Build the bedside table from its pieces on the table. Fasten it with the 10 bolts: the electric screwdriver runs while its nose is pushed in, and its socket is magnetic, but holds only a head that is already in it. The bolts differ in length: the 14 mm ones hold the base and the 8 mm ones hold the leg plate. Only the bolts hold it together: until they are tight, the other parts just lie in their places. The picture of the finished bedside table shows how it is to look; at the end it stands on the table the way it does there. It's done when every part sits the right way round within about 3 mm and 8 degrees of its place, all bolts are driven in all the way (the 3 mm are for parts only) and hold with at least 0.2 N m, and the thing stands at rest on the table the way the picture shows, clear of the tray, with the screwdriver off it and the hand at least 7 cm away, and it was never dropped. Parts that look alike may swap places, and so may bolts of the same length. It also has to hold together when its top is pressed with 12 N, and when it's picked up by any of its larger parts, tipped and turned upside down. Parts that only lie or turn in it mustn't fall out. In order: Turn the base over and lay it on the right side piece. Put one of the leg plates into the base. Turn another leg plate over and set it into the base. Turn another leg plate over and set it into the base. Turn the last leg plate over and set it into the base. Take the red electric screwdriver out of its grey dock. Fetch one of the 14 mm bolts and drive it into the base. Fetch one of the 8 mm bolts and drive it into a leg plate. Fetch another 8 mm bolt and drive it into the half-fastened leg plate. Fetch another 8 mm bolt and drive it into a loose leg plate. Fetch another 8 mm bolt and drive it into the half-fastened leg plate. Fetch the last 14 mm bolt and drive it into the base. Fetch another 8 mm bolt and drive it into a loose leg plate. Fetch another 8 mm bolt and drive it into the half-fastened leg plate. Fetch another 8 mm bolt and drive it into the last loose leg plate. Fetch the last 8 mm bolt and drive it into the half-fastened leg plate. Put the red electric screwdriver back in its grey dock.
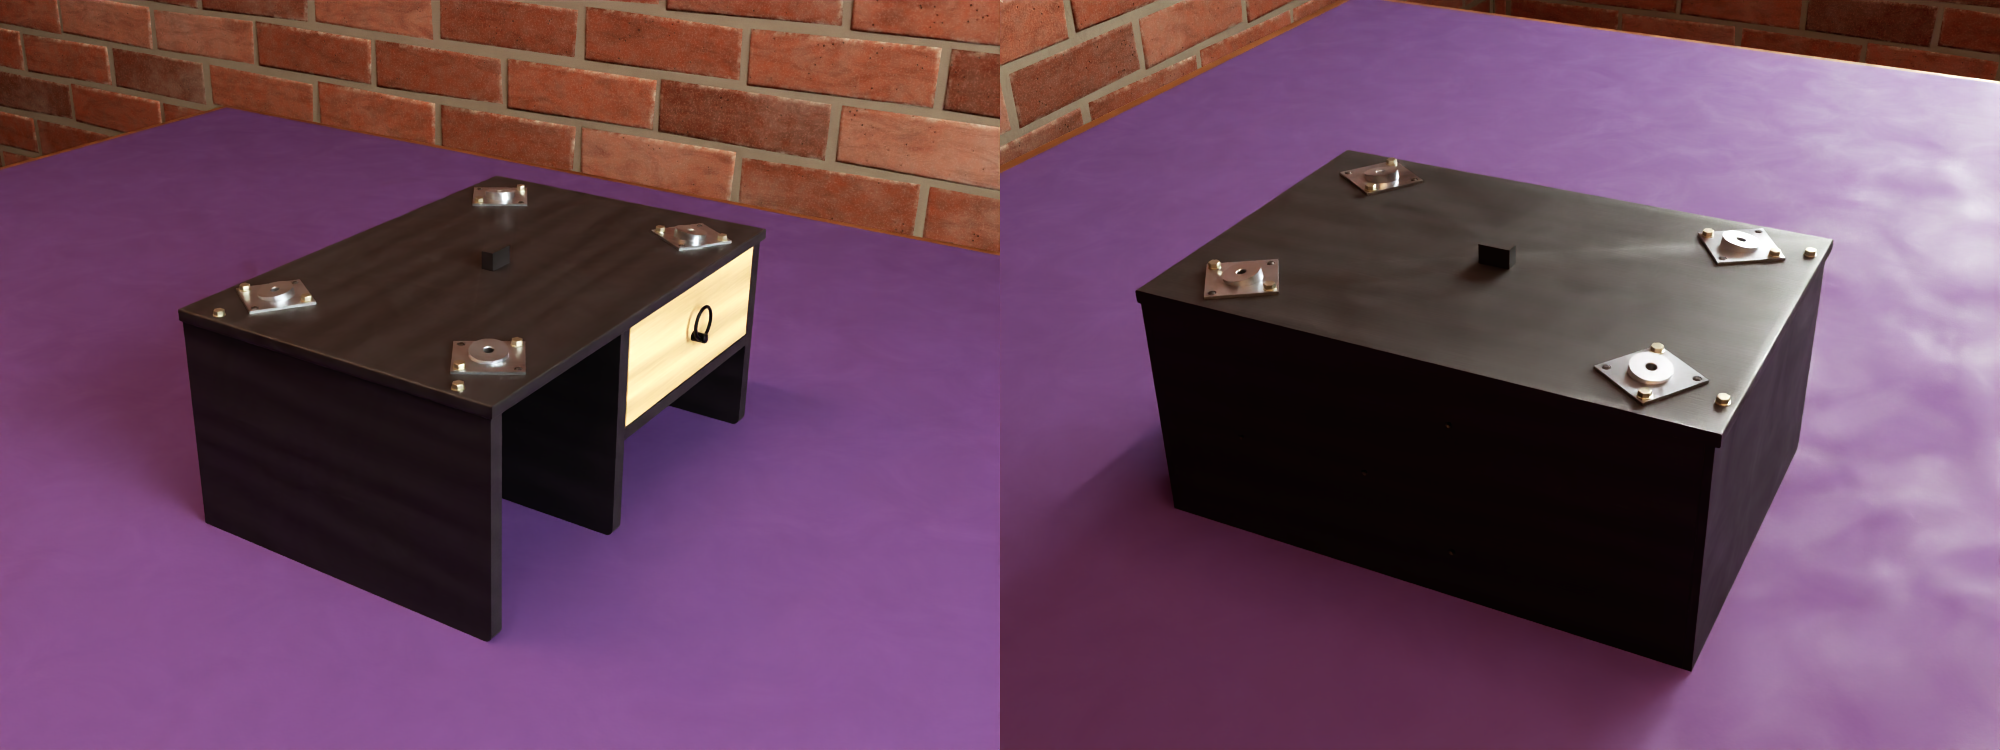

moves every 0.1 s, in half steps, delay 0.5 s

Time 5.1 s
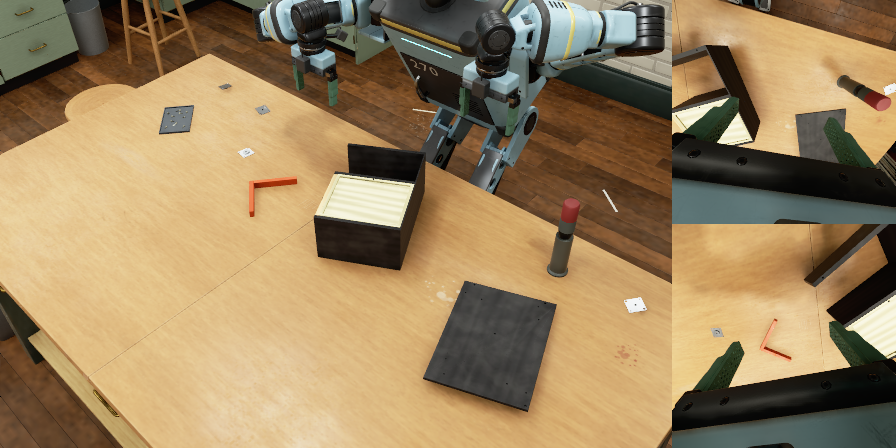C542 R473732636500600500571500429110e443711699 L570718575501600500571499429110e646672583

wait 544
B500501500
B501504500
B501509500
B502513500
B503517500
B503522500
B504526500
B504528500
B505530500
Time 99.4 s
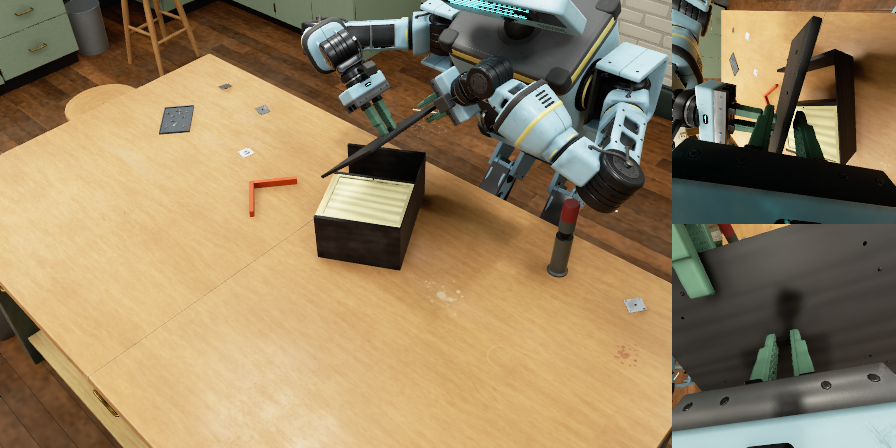C542 R517727584549573452431499428018e476715681 L537715586448568552549573452026e618711511

R497498501505506499500 L528474468497500498524
R493498500512516495500 L537484457494500494500
R490498501518524492500 L545496448492500490500
R487502502524528491500 L551510442487500487500
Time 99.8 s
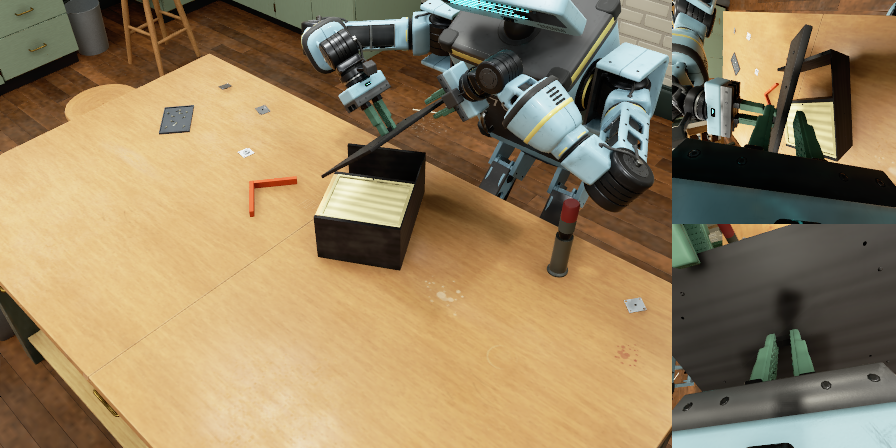C542 R517727584549573452431499428018e476715681 L542709581448568552548573452026e623709510

R487506502527532490500 L554520437486500485500
R488510500527534490500 L553528434484500484500
R488512500527534490500 L551534433484500484500
R490514501526534492500 L549538434484500484500
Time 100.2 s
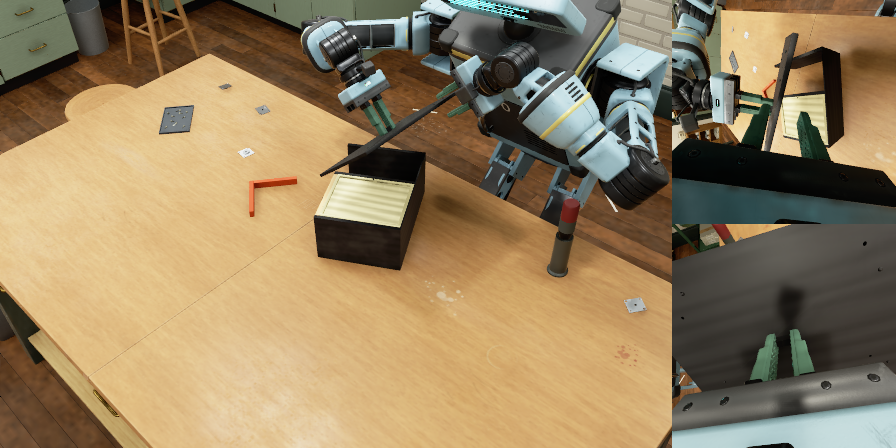C542 R516727584547575453425506435018e476713680 L549705573450571549551570450049e631708508

R492514502525536494500 L548542435484500484500
R493514500523536493500e501482494 L549546436484500484500
R495514501523536493500 L550546439484500484500
R493514503523536493500 L550546439486500485500e548506501
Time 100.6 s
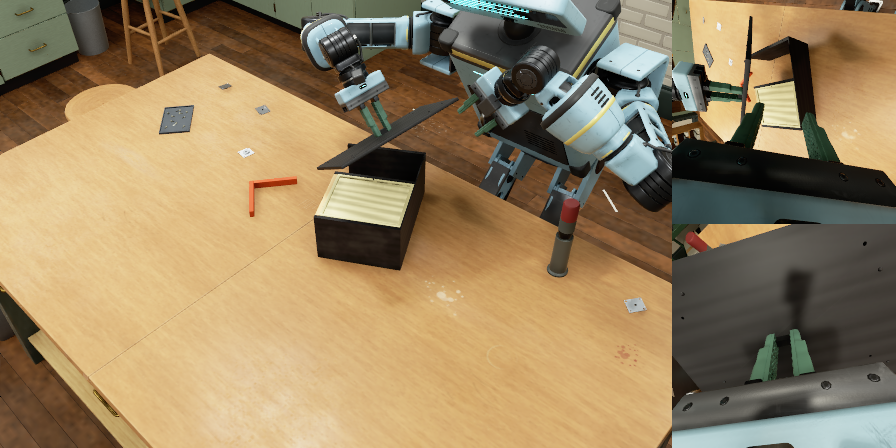C542 R513729584542581458412524458018e476710678 L561710559459581541558558443050e641709506

R493514503522538494500e501488491 L547546440486500485500
R495514501522538494500 L547546440483500485500
R495510501521538496500 L547544440483500485500
R493520503523538497500 L549552441484500484500
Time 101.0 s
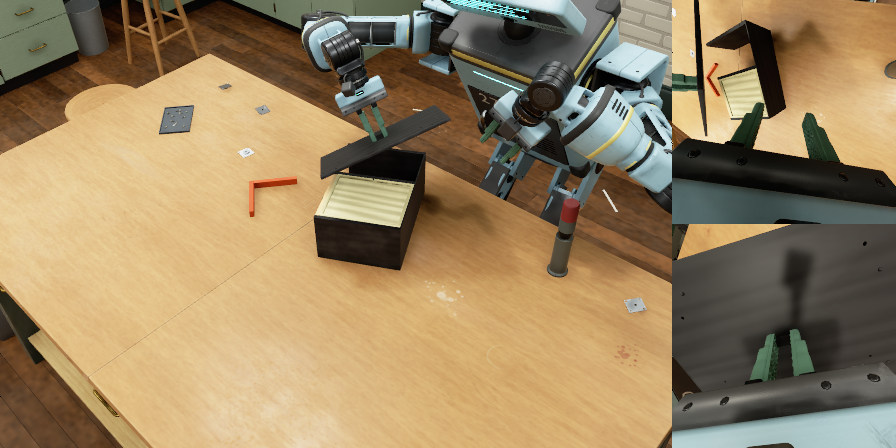C542 R511732585536586464407535490018e477707677 L572719544469590531564544437050e652711505

R493512503520538498500 L547546440484500484500
R496514502520540498500 L549546441484500484500
R495514501517540499500 L547544440483500485500
R495514501517540499500 L545540440485500486500
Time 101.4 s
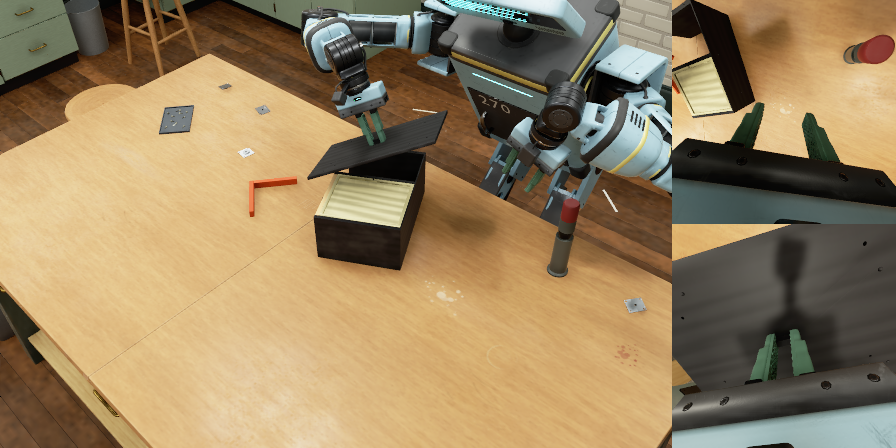C542 R510736585530590469411538524018e477705675 L582730531480596520568529433050e662713506

R496514502517540499500e504482489 L541532447487500487500
R496516502518540501500 L530522462492500490500
R496514502515540502500 L516514477494500494500
R495514501515542502500 L506506490
